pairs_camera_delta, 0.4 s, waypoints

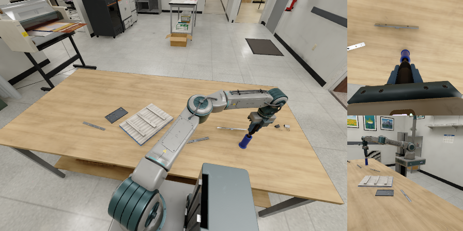R 443 77 774, -1 68 73, 100 -4 5, 29. Base. Head -80 47. Camera 786, 0 -68 -73

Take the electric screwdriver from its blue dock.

position x=+0 y=-49 z=-51 grip=-10 | base forward=+0 left=+0 turn_left=+0.0
